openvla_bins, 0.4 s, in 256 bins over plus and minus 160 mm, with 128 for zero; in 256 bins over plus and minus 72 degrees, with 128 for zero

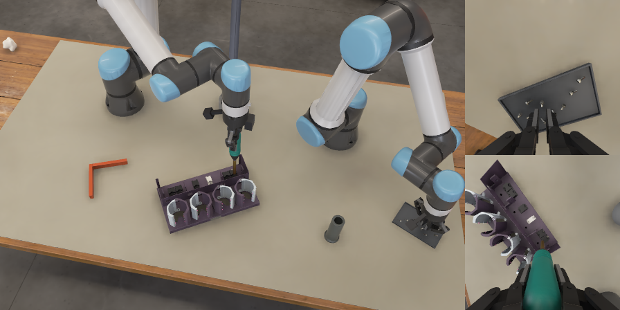R 8 -46 1303, -1 58 81, 28 -78 56, 36. L 617 216 1343, 18 50 85, -47 -72 52, 10. Camera 2011, 0 -59 -81

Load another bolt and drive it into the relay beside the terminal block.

127 131 132 128 128 128 79 128 132 132 128 128 128 30
